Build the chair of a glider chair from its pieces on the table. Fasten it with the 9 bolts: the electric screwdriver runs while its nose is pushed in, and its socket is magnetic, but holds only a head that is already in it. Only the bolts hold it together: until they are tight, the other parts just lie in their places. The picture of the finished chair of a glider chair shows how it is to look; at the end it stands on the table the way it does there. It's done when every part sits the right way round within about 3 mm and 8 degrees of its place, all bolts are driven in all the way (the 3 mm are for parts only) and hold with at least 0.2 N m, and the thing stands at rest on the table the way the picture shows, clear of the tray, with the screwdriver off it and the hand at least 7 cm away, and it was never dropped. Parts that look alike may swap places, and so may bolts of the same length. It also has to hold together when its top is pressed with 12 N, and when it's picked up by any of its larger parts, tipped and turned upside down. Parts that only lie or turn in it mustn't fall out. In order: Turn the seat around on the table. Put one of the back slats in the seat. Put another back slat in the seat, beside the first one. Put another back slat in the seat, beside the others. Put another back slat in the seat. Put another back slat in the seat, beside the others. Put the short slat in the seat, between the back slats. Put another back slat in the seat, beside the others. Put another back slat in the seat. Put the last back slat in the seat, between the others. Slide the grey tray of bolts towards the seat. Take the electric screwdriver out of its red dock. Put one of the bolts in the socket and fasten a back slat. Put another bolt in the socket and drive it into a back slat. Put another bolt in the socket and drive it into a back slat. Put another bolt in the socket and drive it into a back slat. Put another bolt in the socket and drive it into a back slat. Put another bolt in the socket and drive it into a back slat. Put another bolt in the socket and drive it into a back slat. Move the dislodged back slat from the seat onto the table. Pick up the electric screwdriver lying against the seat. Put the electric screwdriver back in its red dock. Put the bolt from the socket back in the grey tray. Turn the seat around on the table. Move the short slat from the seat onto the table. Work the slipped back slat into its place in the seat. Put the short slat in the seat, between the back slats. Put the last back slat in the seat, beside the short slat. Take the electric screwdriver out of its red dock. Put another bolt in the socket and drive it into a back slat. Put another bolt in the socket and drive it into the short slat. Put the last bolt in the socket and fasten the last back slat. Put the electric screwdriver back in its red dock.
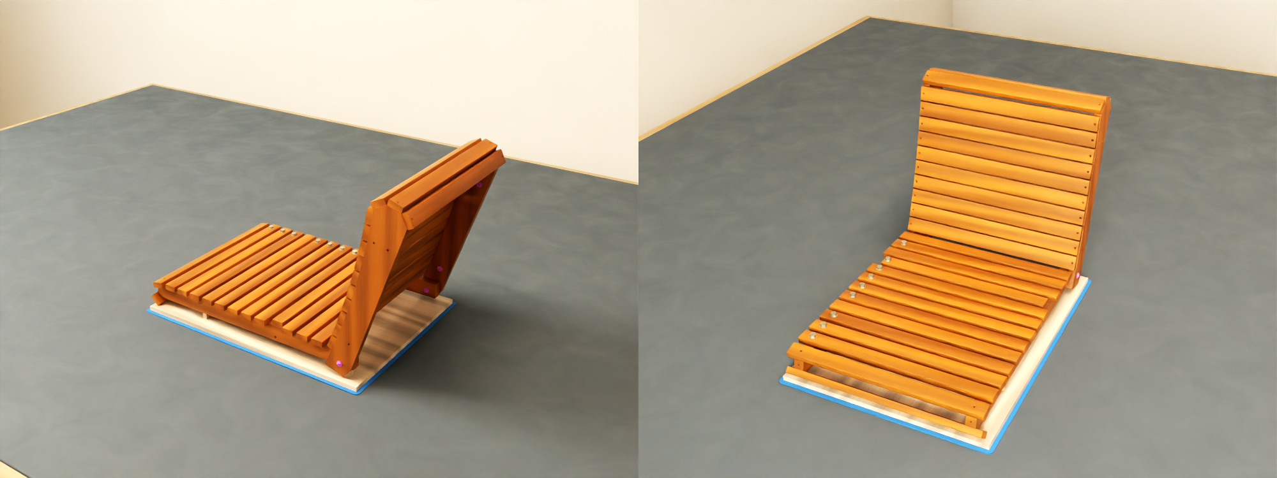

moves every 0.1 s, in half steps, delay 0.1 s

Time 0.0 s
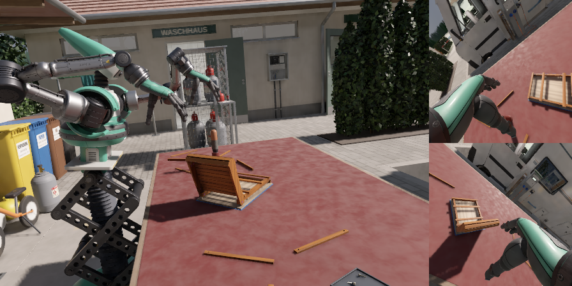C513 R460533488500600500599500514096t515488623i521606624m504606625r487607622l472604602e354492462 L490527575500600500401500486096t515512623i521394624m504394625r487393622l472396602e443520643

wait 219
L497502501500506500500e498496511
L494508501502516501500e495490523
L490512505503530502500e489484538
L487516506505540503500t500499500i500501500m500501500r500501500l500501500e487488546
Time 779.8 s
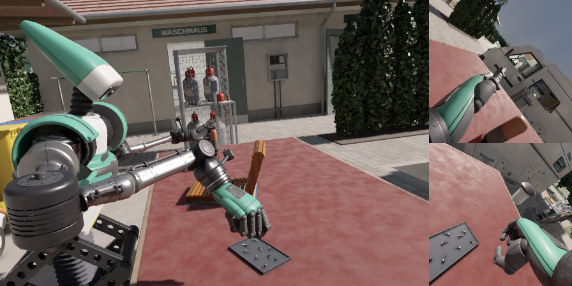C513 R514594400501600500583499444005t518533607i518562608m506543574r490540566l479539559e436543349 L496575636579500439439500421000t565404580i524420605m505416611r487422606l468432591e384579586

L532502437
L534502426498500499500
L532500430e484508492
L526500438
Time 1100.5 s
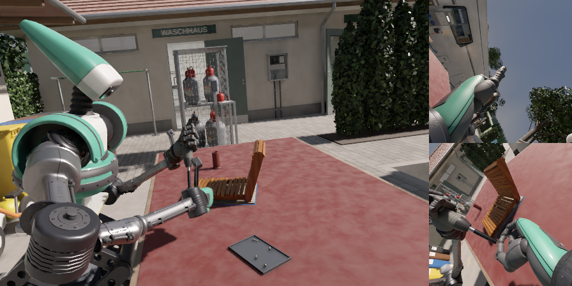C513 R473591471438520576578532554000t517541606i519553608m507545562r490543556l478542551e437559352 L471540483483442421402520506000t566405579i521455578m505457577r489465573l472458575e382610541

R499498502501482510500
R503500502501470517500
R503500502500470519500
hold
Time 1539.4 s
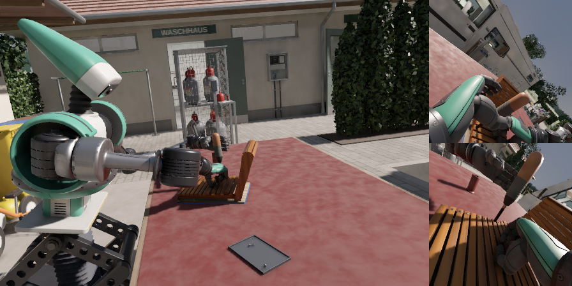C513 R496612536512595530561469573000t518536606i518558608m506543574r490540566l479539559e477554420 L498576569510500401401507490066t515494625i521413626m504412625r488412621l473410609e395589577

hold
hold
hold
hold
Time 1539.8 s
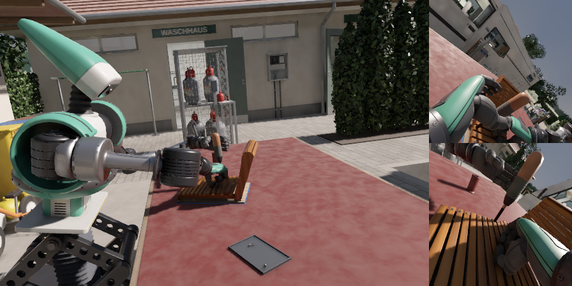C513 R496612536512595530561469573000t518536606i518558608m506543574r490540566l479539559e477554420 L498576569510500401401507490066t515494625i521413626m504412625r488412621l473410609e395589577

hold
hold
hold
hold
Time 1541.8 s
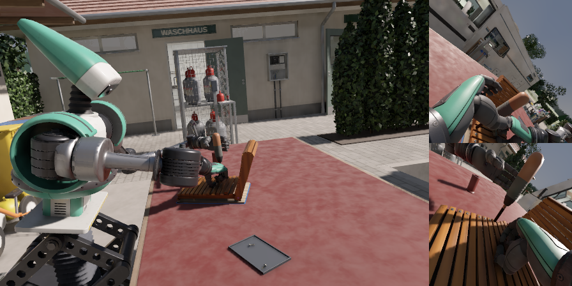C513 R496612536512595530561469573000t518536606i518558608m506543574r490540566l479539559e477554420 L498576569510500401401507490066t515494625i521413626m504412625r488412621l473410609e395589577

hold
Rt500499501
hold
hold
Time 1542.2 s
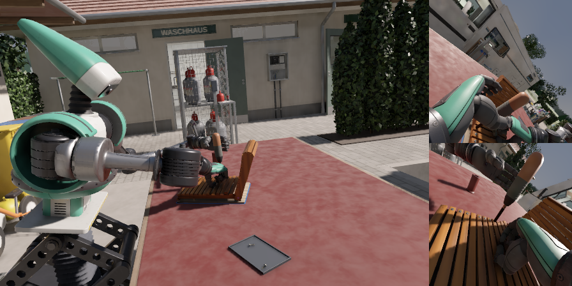C513 R496612536512595530561469573000t518536606i518558608m506543574r490540566l479539559e477554420 L498576569510500401401507490066t515494625i521413626m504412625r488412621l473410609e395589577

hold
hold
hold
hold
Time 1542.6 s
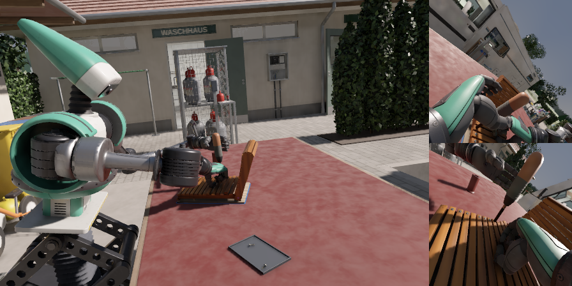C513 R496612536512595530561469573000t518536606i518558608m506543574r490540566l479539559e477554420 L498576569510500401401507490066t515494625i521413626m504412625r488412621l473410609e395589577

hold
Rt499499501
hold
hold
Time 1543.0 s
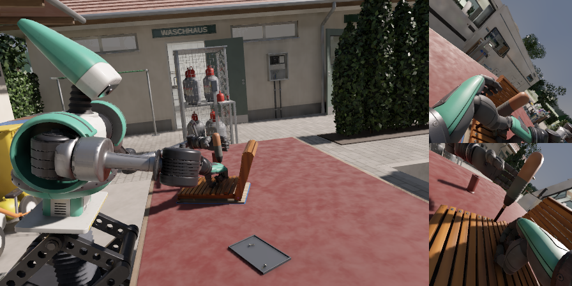C513 R496612536512595530561469573000t518536606i518558608m506543574r490540566l479539559e477554420 L498576569510500401401507490066t515494625i521413626m504412625r488412621l473410609e395589577

L501500496499500502500
L503500481498502503500
L506500466
L507500457
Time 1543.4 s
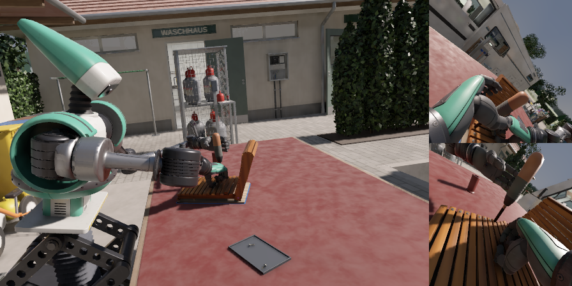C513 R496612536512595530561469573000t517536606i518558608m506543574r490540566l479539559e477554420 L498576567510499400401506490066t515494625i521413626m504412625r488412621l473410609e394589577

L506500458
L505500463
L504500469
L501500477
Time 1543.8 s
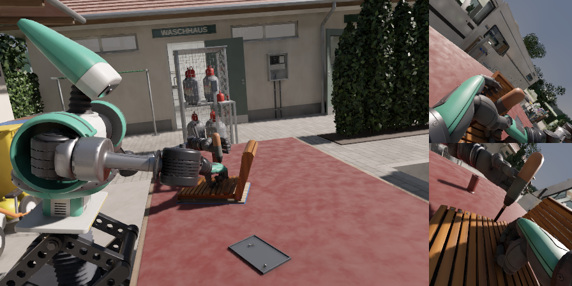C513 R496612536512595530561469573000t517536606i518558608m506543574r490540566l479539559e477554420 L499576559510499400401506490066t515494625i521413626m504412625r488412621l473410609e393591575

L500500486
L502500494
hold
hold
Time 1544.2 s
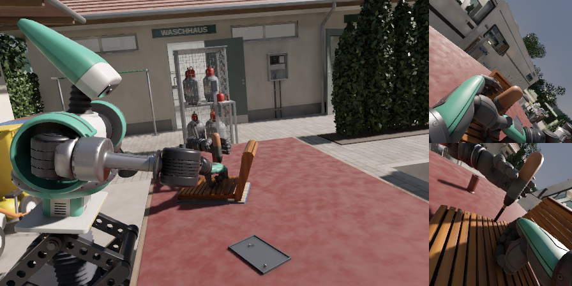C513 R496612536512595530561469573000t517536606i518558608m506543574r490540566l479539559e477554420 L500576556510499400401506490066t515494625i521413626m504412625r488412621l473410609e392592574

Lt500497500i500503500m500504500r500504500l500505500
Lt500491500i500509500m500509500r500510500l500510500
Lt500489500i500511500m500512500r500512500l500512500
Lt500499500i500502500m500503500r500505500l500503500
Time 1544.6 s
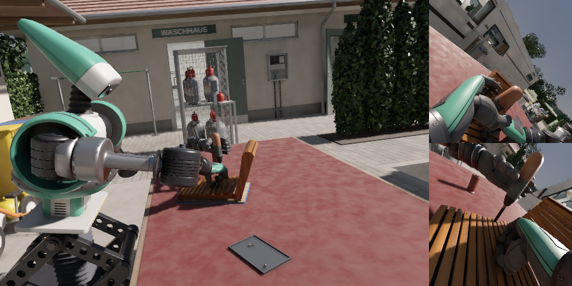C513 R496612536512595530561469573000t518536606i518558608m506543574r490540566l479539559e477554420 L500576556510499400401506490056t515489625i521418626m504418625r488418621l473418609e393592574

Lt500490499i500504500m500502500r500505500l500503500
Lt501478496i500511498m500505499
Lt503466491i500519497m500510498
Lt503471491i500518496m500512498
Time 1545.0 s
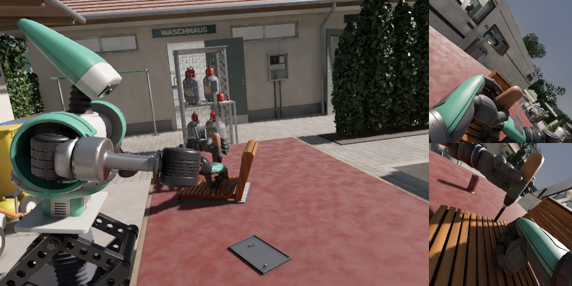C513 R496612536512595530561469573000t517536606i518558608m506543574r490540566l479539559e477554420 L500576556510499400401506490032t515474623i521428625m504424625r488425621l473422609e393592574

L502500501t499510502i500495501m500499501
Lt499513502i500494501
Lt499507502i500496501m500498501r500501500l500501500
Lt501486497i500507499m500504499r500506500l500507500
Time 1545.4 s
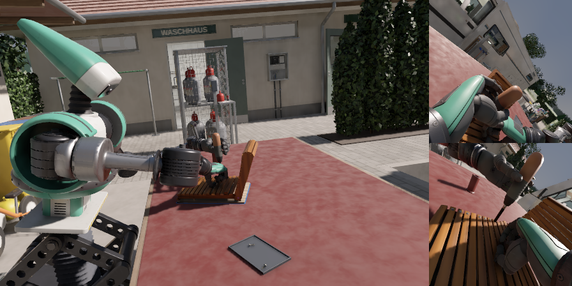C513 R496612536512595530561469573000t517536606i518558608m506543574r490540566l479539559e477554420 L500576556510499400401506490038t515479624i521427625m504426625r488425621l473423609e392592574

Rt500499500 Lt503470492i500516497m500508498r500508500l500508500
R500500500 Lt504465487i500518495m500509497
Lt503471489m500507498r500504499
Rt500498501 Lt503471488i499515495m500507498r500505499l500502500
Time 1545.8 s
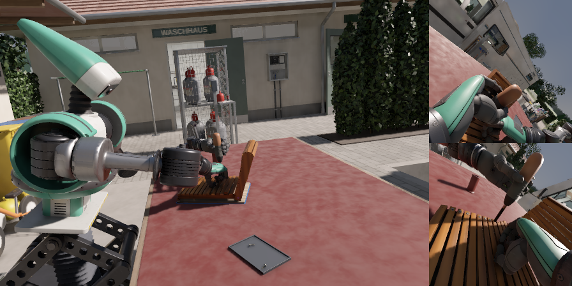C513 R496612536512595530561470573000t518536606i518558608m506543574r490540566l479539559e477554420 L499576556509499400401506491024t516471623i521433624m504431624r488430622l473430609e392592574

Lt503471489i499515496
Li499514496
Rt500499500 Lt503471488l500502500
hold
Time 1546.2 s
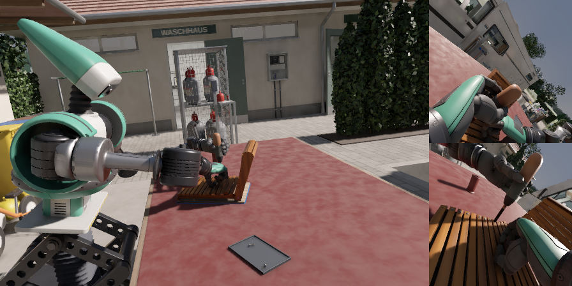C513 R496612536512595530561469573000t518535606i518558608m506543574r490540566l479539559e477554420 L499576556509499400401506491023t515470623i521433624m504432624r487431622l472431609e392592574

hold
Rt500501500 Lt503471488i500514496m500507499r500504499l500502500
Li500515496
hold
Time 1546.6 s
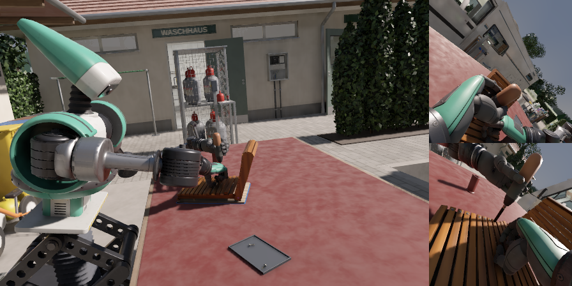C513 R495612536512595530561469573001t518535606i518558608m506543574r490540566l479539559e477554420 L499576555509499400401506491018t516468623i521435624m504434624r487432621l472431609e392592574

Lm500507498
Ll501503500
Rt499500501
hold
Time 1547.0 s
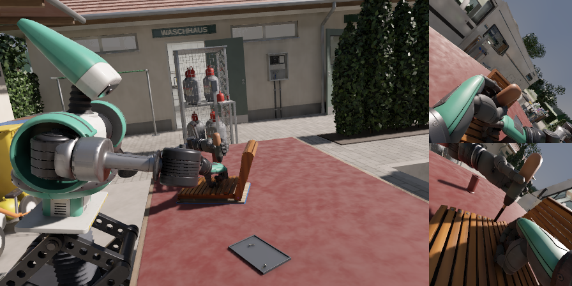C513 R495612536512595530561469573000t518536606i518558608m506543574r490540566l479539559e477554420 L499576555509499400401506491017t516467623i521436625m504435624r487432621l473431609e392592574

hold
Lr501504499
Ll500503499
hold
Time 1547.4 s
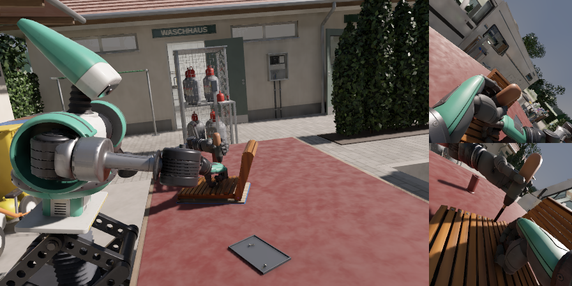C513 R495612536512595530561469573000t517536607i518558608m506543574r490540566l479539559e477554420 L499576555509499400401506491017t516467623i521436625m504435624r488432621l473431609e392592574

hold
Lr500504499
hold
hold
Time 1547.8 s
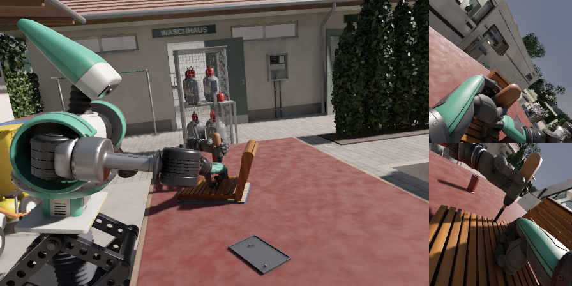C513 R495612536512595530561469573000t517536607i518558608m506543574r490540566l479539559e477554420 L499576555509499400401506491016t516467623i521437625m504435624r488433621l472431609e392592574

hold
Rt500500499
hold
hold
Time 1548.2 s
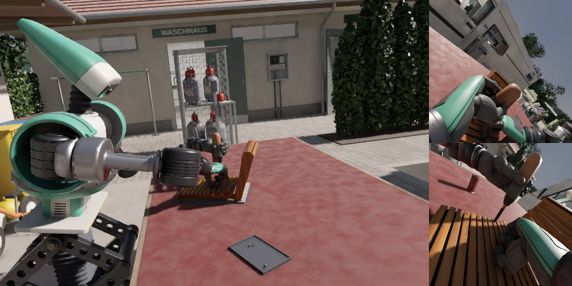C513 R495612536512595530561469573000t517536606i518558608m506543574r490540566l479539559e477554420 L499576555509499400401506491016t516467623i521437625m504435624r488433621l472431609e392592574

Lm501506497
Ll500503500
hold
Lt503473489i499513495
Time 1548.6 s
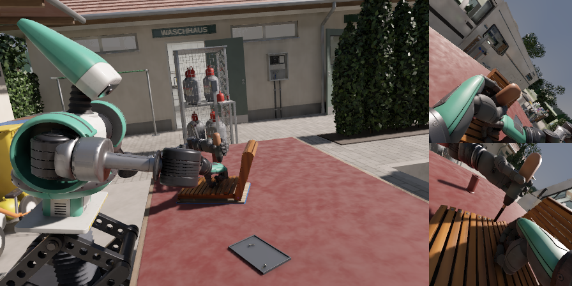C513 R495612536512595530561469573000t518536606i518558608m506543574r490540566l479539559e477554420 L499576555509500400401506491015t516466623i521437625m505436624r488433621l472431609e392592574

Rt500499501
hold
Lt503472488i500514495m500508497l501503500
Li500514495r500504499l501504500
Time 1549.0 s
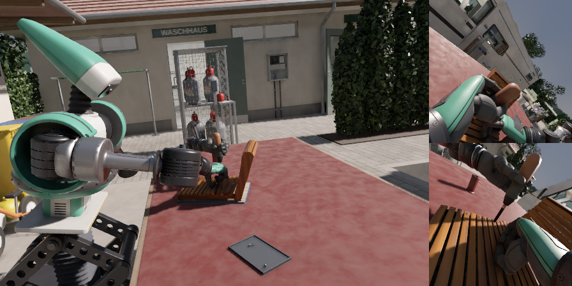C513 R496611536512595530561469573000t518536606i518558608m506543574r490540566l479539559e477554420 L499576555509500400401506491011t516463622i520439624m505436624r488434621l472431609e392592574

Lt502475489i500513496r500504499
Lm500507498
Li499514495
hold
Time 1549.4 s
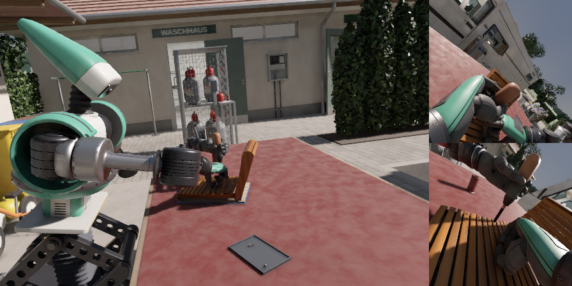C513 R496611536512595530561469573000t518536606i518558608m506543574r490540566l479539559e477553420 L499576555509499400401506491010t516463622i521439624m504438624r487434621l473431609e392592574

L502500508i499514495m500507497
L505500508
L503500509499500504500t502475489r500504499
Rt499498501 L503500509l500504499
